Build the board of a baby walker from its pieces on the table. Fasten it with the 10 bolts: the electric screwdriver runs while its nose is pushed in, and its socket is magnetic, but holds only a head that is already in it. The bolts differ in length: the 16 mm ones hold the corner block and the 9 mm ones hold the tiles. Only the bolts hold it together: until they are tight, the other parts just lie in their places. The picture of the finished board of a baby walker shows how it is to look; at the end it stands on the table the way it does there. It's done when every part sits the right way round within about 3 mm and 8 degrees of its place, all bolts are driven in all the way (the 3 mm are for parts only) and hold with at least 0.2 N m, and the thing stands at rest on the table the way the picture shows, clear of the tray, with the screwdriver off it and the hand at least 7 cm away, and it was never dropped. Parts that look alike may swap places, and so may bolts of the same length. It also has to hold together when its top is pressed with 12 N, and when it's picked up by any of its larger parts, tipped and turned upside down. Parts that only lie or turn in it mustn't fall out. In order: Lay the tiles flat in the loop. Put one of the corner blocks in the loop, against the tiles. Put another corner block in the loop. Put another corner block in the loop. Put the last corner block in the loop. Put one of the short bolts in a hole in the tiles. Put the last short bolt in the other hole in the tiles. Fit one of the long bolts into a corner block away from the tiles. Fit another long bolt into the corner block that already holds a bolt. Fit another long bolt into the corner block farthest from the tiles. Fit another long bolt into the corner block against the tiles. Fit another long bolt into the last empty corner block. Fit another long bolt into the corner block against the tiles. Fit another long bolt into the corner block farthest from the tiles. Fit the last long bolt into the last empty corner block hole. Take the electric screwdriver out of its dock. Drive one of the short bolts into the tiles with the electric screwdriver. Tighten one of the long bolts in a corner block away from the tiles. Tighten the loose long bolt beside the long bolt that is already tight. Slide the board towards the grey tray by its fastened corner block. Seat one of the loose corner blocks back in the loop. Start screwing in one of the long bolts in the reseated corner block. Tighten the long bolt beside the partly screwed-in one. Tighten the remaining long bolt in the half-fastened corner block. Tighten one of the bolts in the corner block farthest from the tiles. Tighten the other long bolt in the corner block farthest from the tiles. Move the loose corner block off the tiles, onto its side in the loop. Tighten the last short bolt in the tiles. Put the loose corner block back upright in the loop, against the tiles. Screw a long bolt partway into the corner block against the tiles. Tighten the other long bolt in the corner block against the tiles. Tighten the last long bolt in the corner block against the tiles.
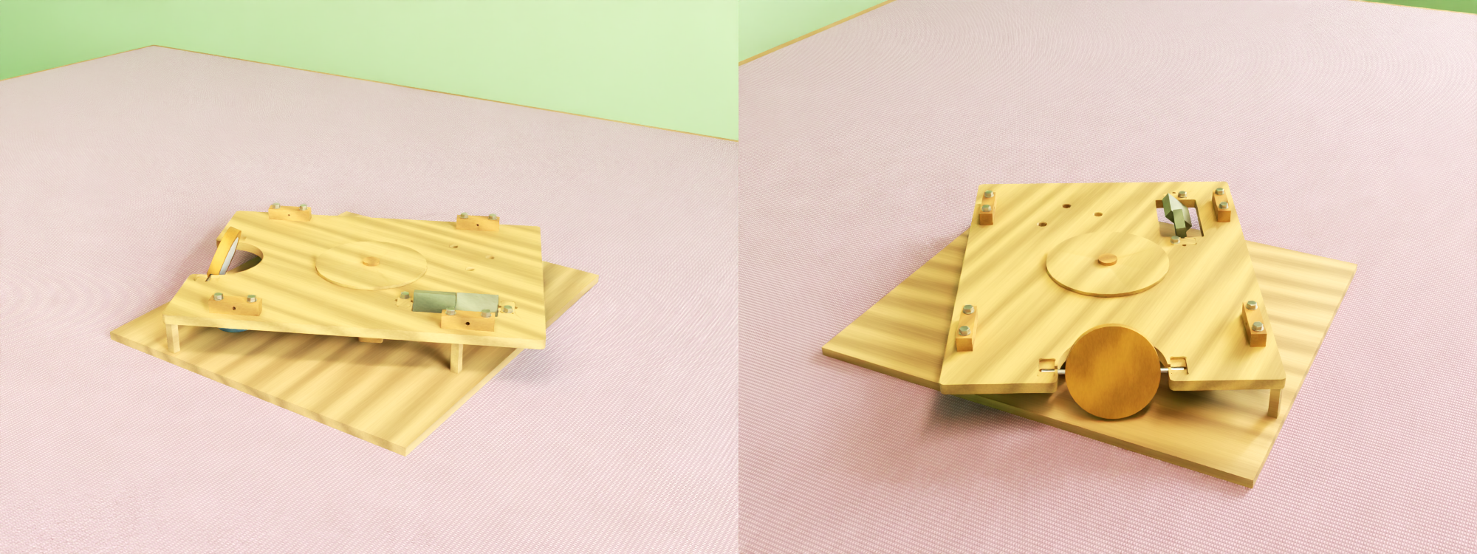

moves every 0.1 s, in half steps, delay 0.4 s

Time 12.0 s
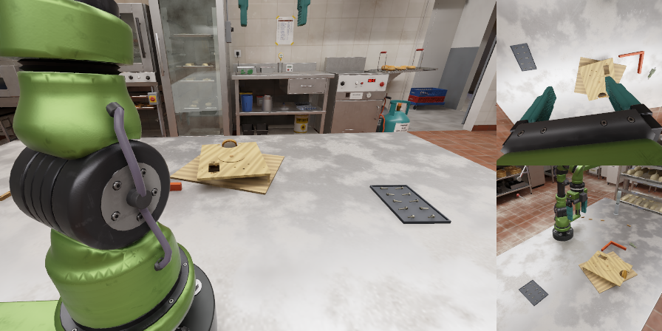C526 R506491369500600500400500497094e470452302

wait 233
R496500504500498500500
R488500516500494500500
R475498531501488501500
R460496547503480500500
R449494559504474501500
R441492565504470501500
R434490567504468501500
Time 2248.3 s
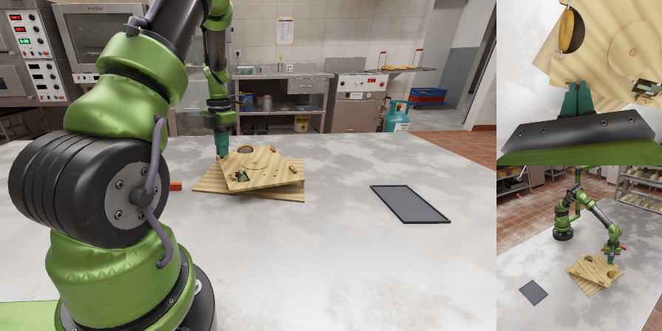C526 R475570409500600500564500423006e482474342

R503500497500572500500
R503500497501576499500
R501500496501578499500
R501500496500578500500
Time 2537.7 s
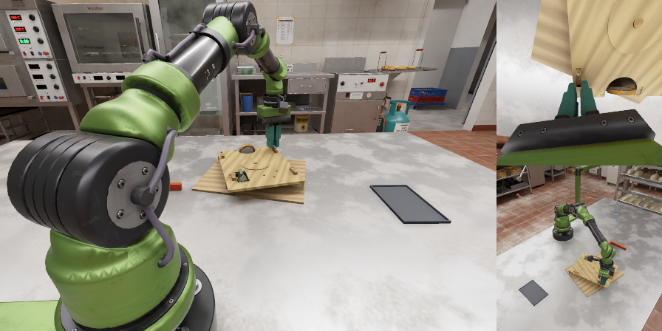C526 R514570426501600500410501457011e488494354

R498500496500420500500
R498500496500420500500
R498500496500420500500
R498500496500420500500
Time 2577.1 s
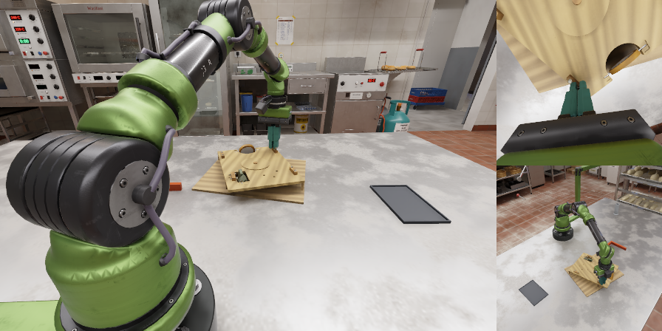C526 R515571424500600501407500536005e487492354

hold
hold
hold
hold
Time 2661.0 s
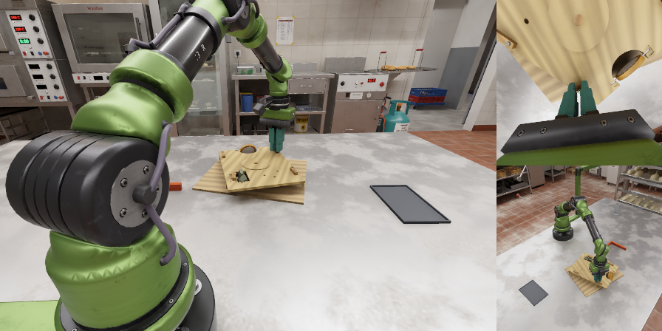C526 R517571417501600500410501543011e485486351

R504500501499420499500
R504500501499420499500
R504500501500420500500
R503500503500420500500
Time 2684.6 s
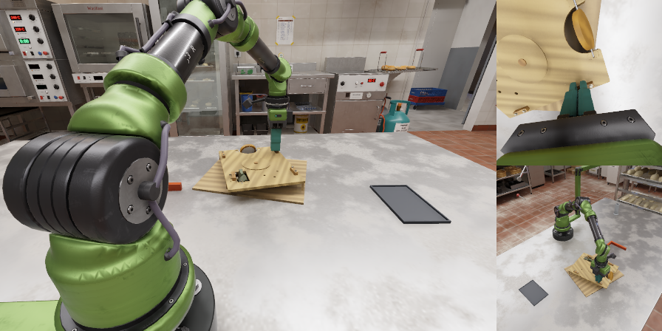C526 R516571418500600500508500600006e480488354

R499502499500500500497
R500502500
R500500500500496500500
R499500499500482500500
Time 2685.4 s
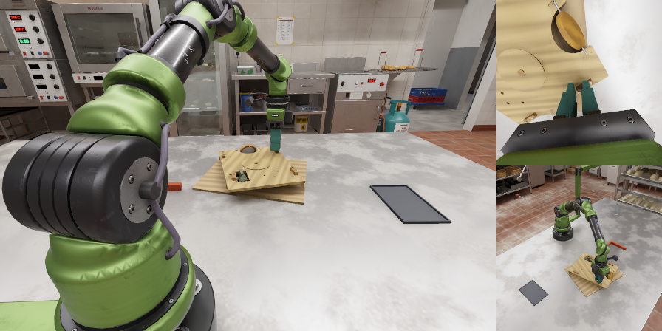C526 R516570419500600500520500598017e479488354

R501500499500420500500
R503502497500420500500
R504502496500420500500
R503500497500420500500
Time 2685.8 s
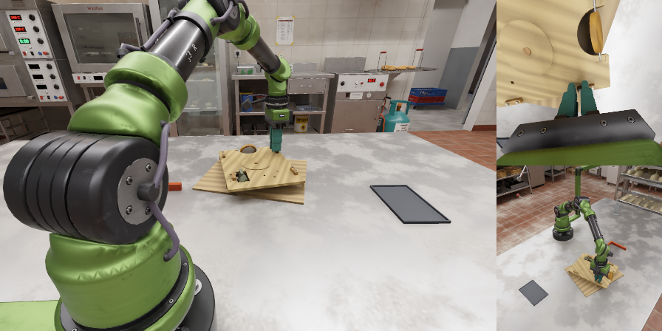C526 R516570418501600500476500597012e481487353

R504498498500420500500
R504498498499420499500
R504500498499420499500
R503500500499420501500
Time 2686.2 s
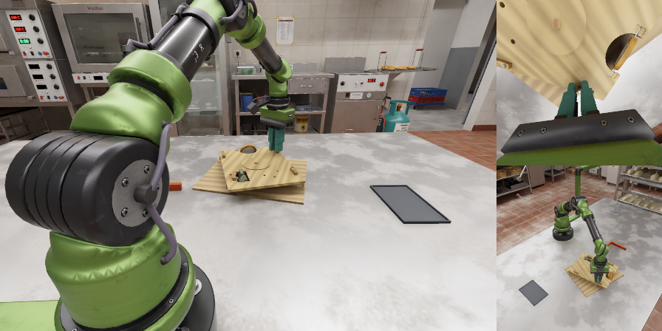C526 R516571417500600500426500567012e484486351

R503500500499420501500
R504500501500420500500
R504500501500420500500
R504500501500420500500
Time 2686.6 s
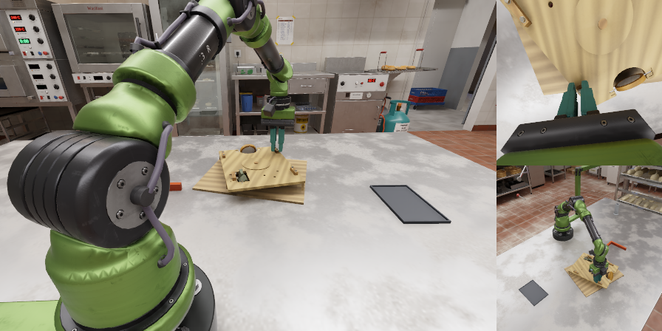C526 R517571417501600500401501514012e487486350

R501500501500420500500
R501500501500420500500
R503500503500420500500
R503500503500420500500
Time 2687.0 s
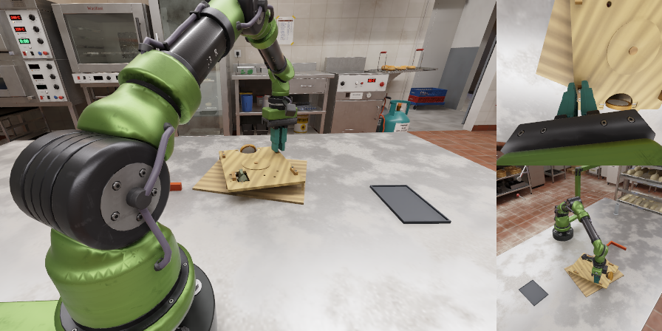C526 R518571417500600500410500456012e491487349

R502500504500420500500
R502500504499420499500
R502500504499420499500
R499500504500420500500
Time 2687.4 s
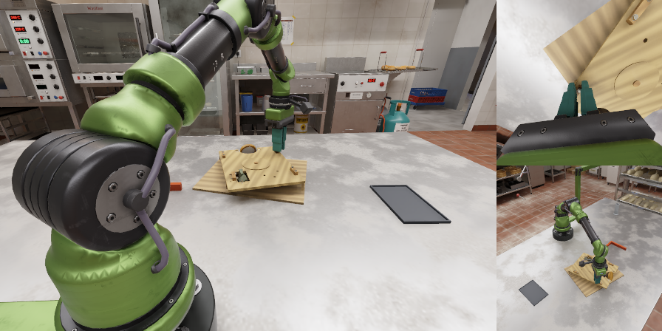C526 R518570417500600500450500414012e494487348

R500500503500424500500
R501500501500438500500
R499500501500456500500
R499500501500478500500
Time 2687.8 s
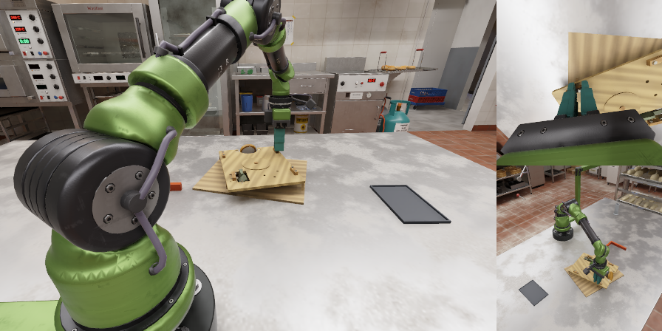C526 R518570418501600499506499400012e496489348

R500500500
hold
hold
hold
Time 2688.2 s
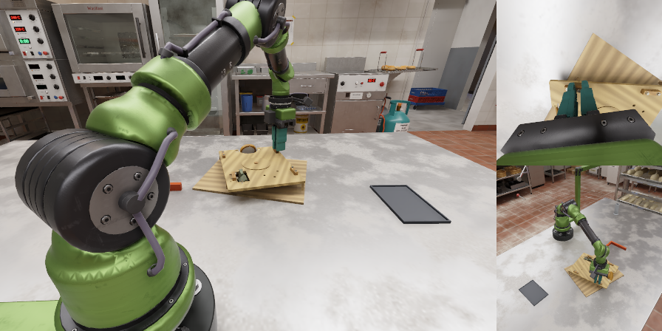C526 R518570419501600500545499411012e498490347

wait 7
R500500500500500500497
hold
hold
R500500500500500500497
hold
hold
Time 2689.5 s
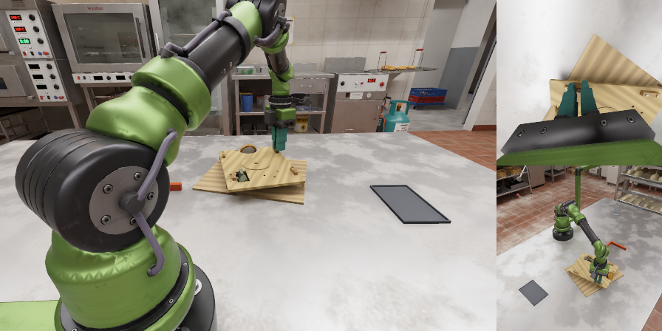C526 R518570419501600500546499411012e498490347

hold
R500500500500512500500
R501500499500528500500
R500500497500548500500
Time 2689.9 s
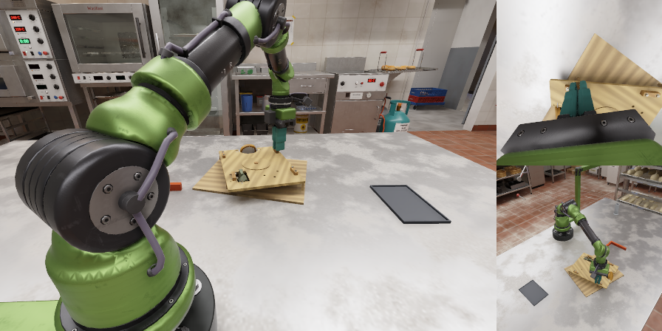C526 R518570419501600500546499411006e498490347

R500500497500566500500
R501500496500578500500
R501500496500580500500
R501500496500580500500
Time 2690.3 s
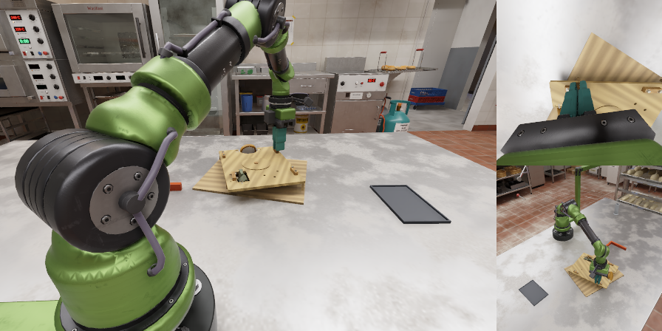C526 R518570419501600500537500407006e498490347

R501500496500580500500
R501500496500580500500e494494500
R500500497500580500500
R498500496499580499500
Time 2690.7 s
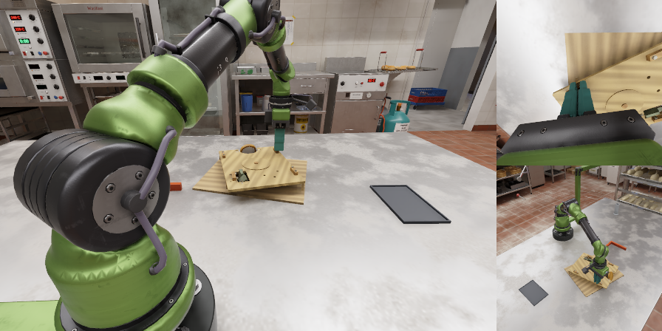C526 R519570418500600500485500401006e496488348

R498500496500580497500
R497500497501580499500
R499500499500580500500
R499500499499580501500
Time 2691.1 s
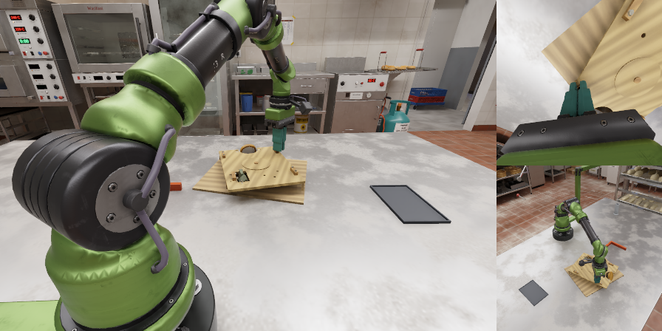C526 R518570417499600500432500427006e494487348

R497500500500580500500
R497500500500580500500
R497500500500580500500
R496502502500580500500
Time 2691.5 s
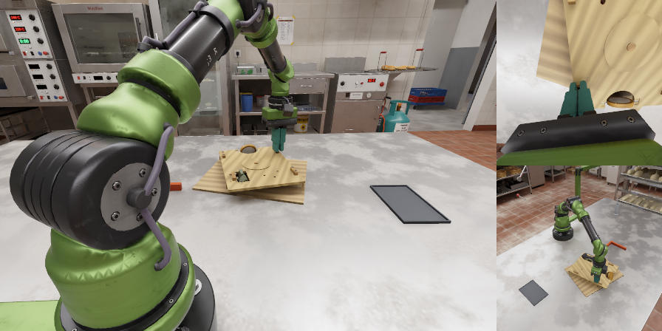C526 R518570417500600500403500477006e491486349

R496502502499580499500
R496502502499580499500
R496502502500580500500
R497502503500580500500
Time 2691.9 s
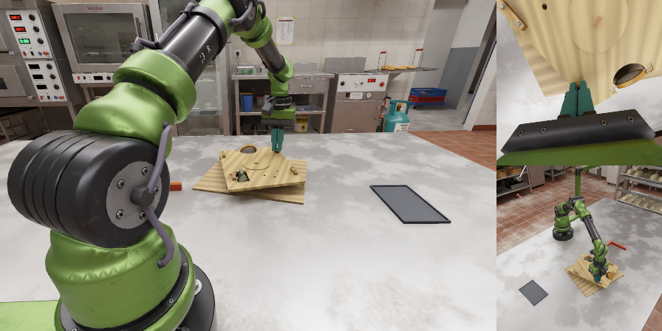C526 R517570417500600500406499535006e487486350

R497500503500580500500
R499500504500580500500
R499502504501580501500
R499500504500568500500
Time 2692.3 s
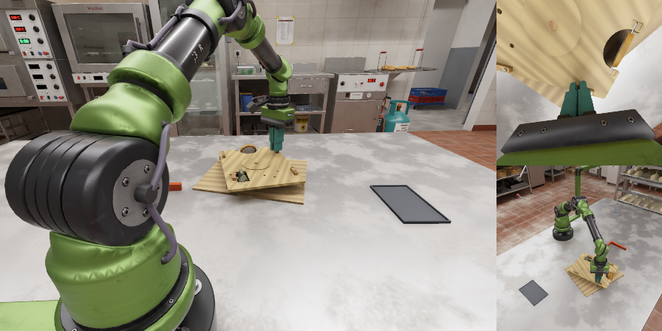C526 R516570417500600500442500581006e483486352

R499500504500550500505
R499500501501530499500
R499500501
R499500501500502500500
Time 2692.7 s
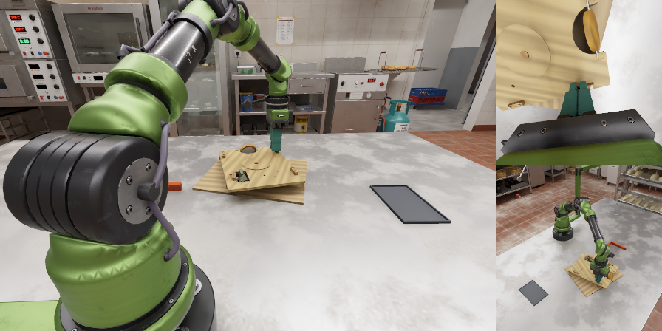C526 R516570418500600500497500600006e480488354

hold
R500500500500488500500
R499500499500472500500
R500500497500450500500
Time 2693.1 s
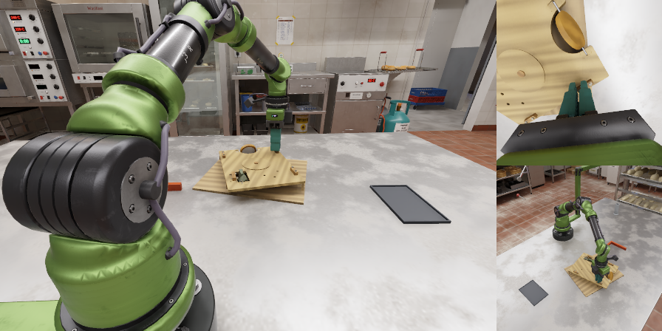C526 R516571418501600500522500597011e478488354

R501500496500432500500
R501500496500422500500
R500500497500420500500
R503500497500420500500
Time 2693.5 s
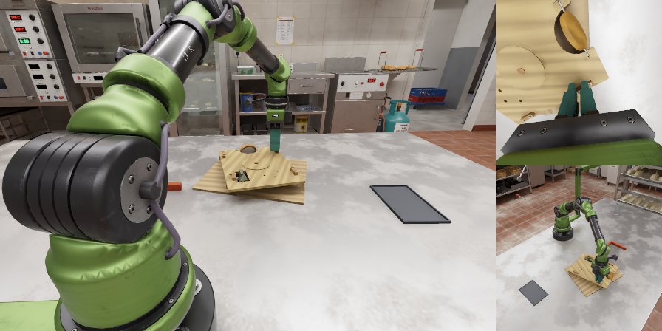C526 R515571419501600500513500599011e479488354

R503500497500420500500
R503500497499420499500
R503498497499420499500
R503498497499420501500
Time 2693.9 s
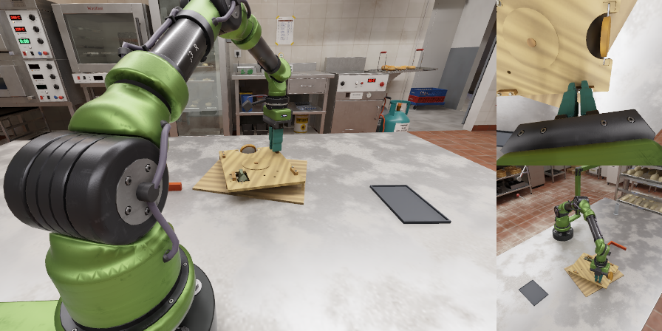C526 R516571418501600500467500594011e482487352

R506500497499422501500
R504500498500420500500
R504500498500420500500
R504500501500420500500
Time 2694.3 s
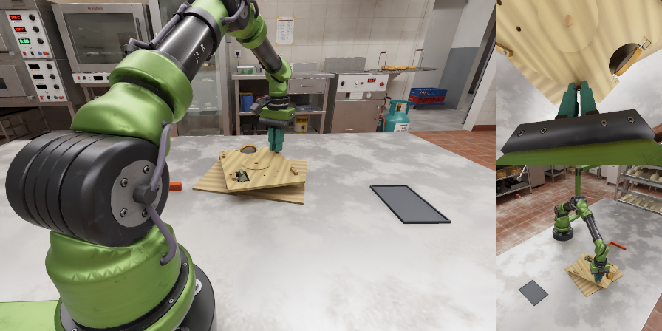C526 R516571417501600500416501554011e485486351

R506500503500420500500
R504500501500420500500
R504500501499420499500
R503500503499420499500
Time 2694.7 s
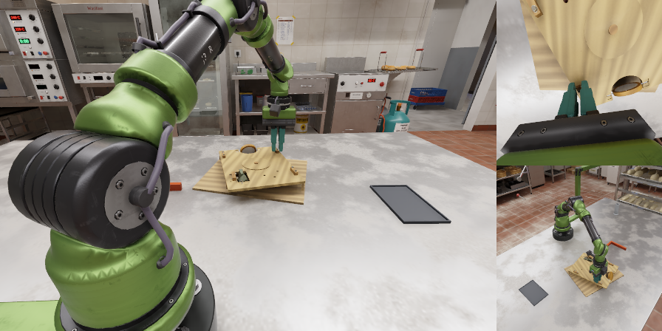C526 R517570417500600500400500498011e489486349

R503500503500420500500
R503502503500420500500
R503502503500420500500
R500500503500420500500
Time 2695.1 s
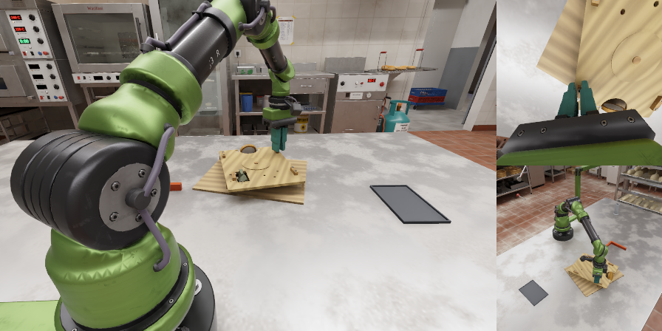C526 R518570417500600500418500442011e492487348

R502500504500420500500
R502500504500420500500
R502500504500422500500
R500500503500432500500
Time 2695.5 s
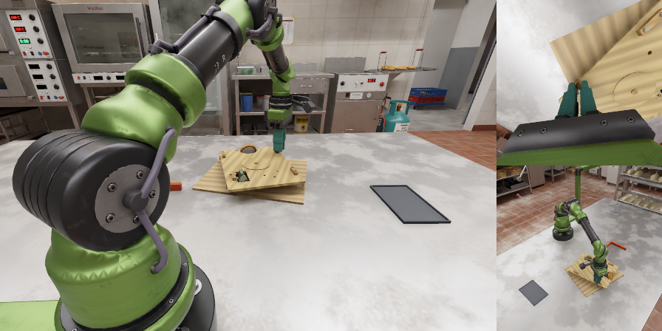C526 R519571418500600500464500407011e495488348

R497500503500448500500
R499500501500470500500
R499500501500488500500
hold
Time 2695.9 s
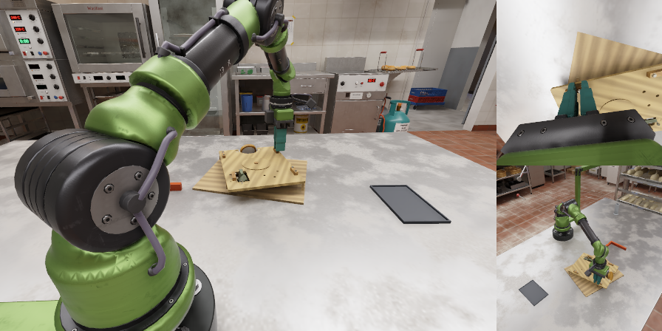C526 R519571418500600500522500402011e497489347

R500500500
hold
hold
hold
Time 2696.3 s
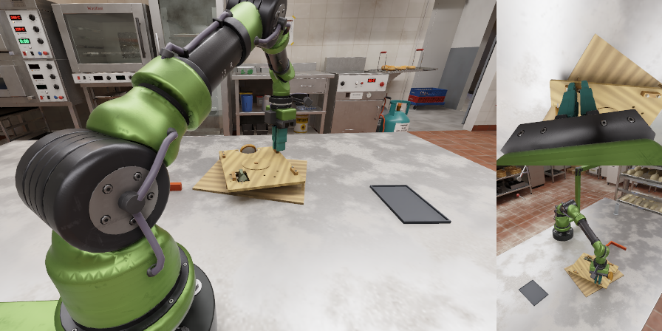C526 R519571419500600500546500411011e498490347

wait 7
R500500500500500500497
hold
hold
hold
R500500500500500500497
hold
R500500500500508500500
R500500500500524500500
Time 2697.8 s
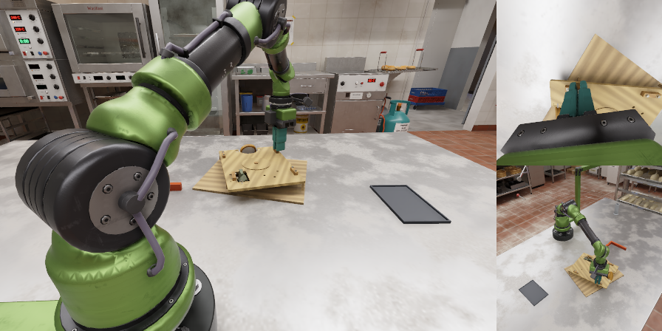C526 R519571419500600500546500411007e498490347

R501500499500544500500
R500500497500564500500
R500500497500576500500
R498500496500580500500e496494499
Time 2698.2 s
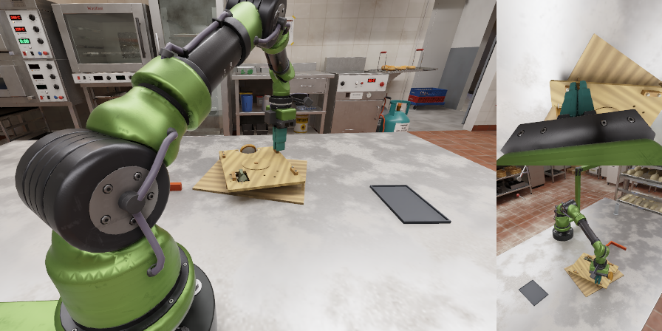C526 R519571419500600500542500409006e498490347

R498500496500580500500
R498500496500580500500
R498500496500580500500
R497502497500580500500
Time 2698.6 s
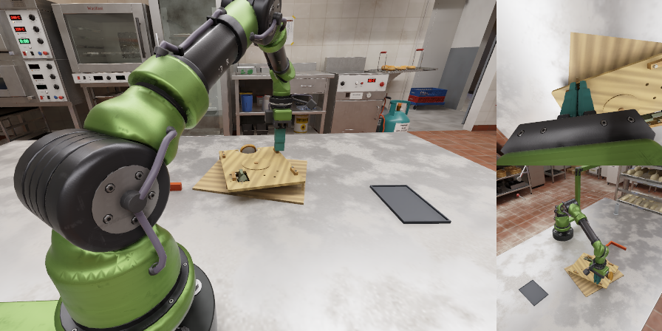C526 R519571418500600500495500400006e496489348

R497502497500580500500
R497500497500580500500
R496500499500580500500
R496500502501580499500
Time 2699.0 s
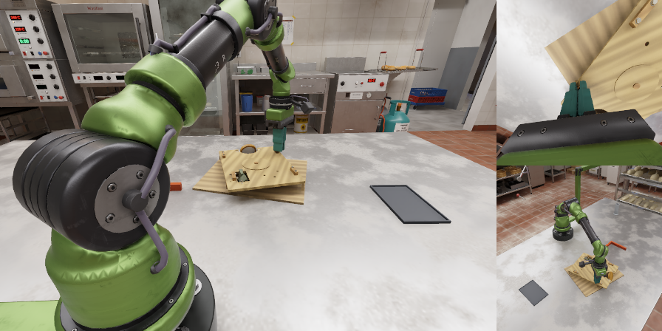C526 R518571417500600500440500420006e495488348

R496500502501580499500
R496500502501580501500
R496500502501580501500
R497500503501580499500
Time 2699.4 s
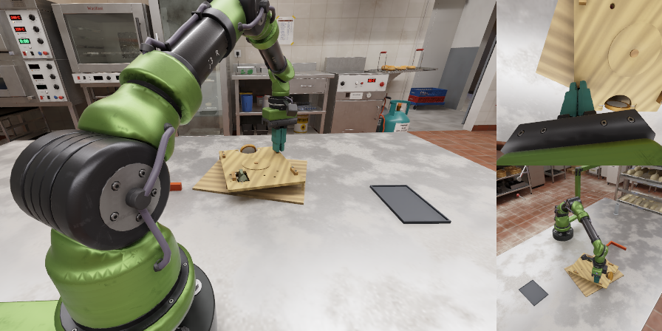C526 R518571417500600499406500467006e492487349

R497500503501580499500
R497500503503580500500
R497500503503580500500
R499500504500580500500
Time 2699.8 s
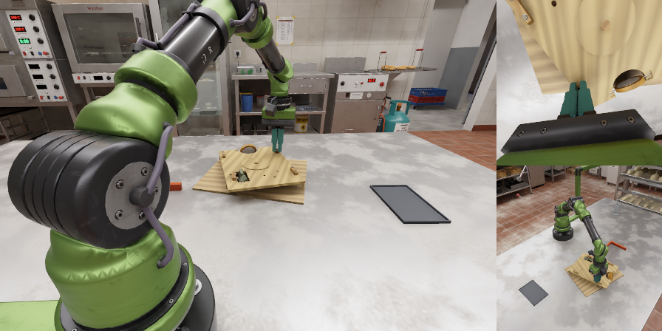C526 R517571417500600499403500525006e488486350

R499500504500580500500
R500500503501580499500
R500498503501580499500
R502498504500580500500
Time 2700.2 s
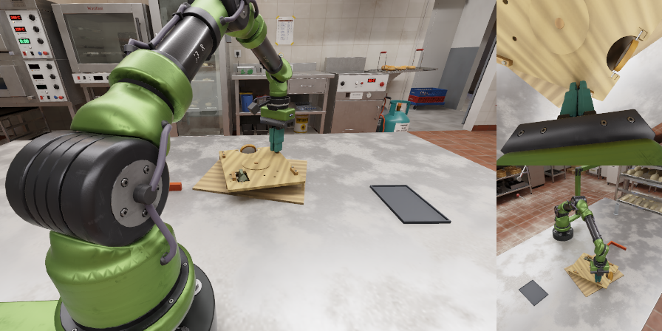C526 R516571417500600500434500575006e485486351

R500498506500570500500
R500500506501554499500
R500500503501536499505
hold
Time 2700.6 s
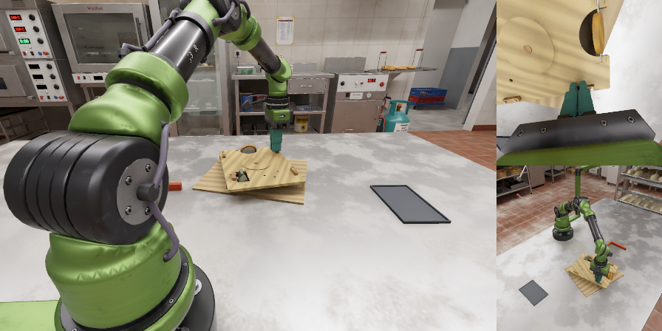C526 R516571418500600500479500598006e481487353

hold
hold
hold
hold
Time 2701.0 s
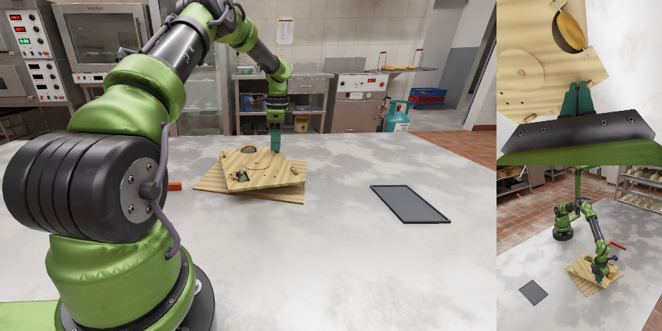C526 R516571418500600500522500598006e479489354

R500500500500492500500
R499500499500476500500
R500500497500456500500
R501500496500436500500
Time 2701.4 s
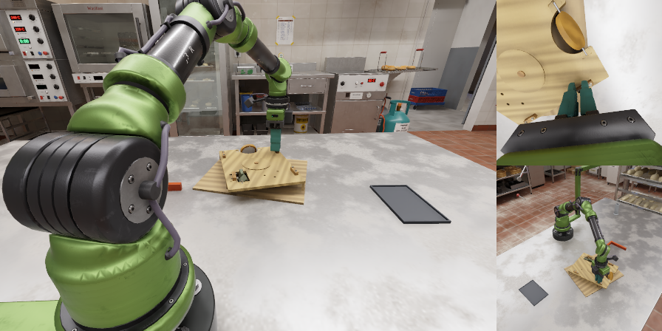C526 R516571418500600500522500598011e479488354

R501498496500424500500
R501498496500420500500
R501500496500420500500
R501502496500420500500
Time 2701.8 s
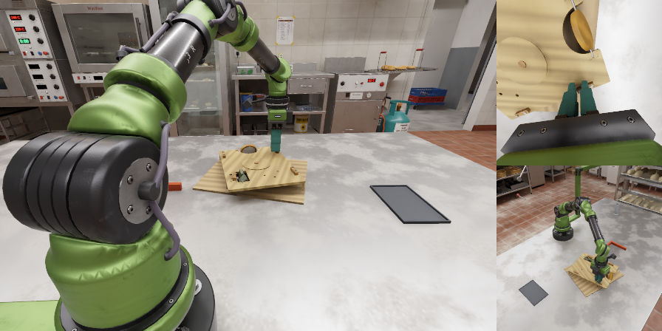C526 R516571418500600500499500600011e480488354

R500500497499420499500
R501500499499420499500
R503498500500420500500
R506498500500420500500
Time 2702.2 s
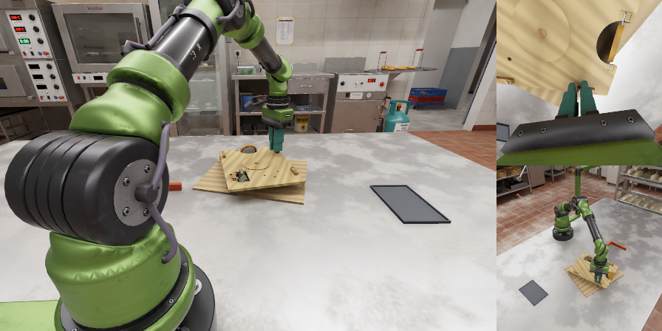C526 R516571417500600500444500583011e483486352

R504498498500420500500
R504500498499420501500
R506500500500420500500
R504502501500420500500
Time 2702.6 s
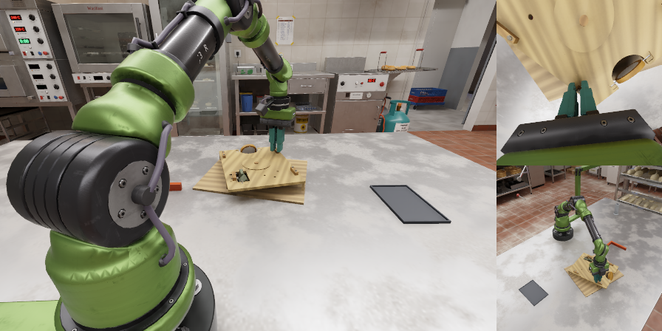C526 R517570417501600500407500537011e486486350

R503502503499420499500
R503500503499420499500
R504500501500420500500
R503500500500420500500
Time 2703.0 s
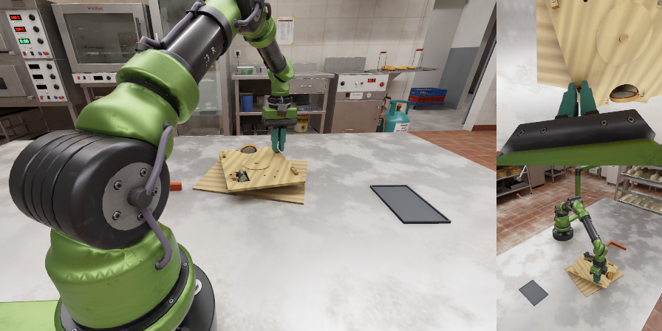C526 R518570417500600500402500479011e490486349

R501500501500420500500
R500500503500420500500
R502500504500420500500
R502498504500420500500
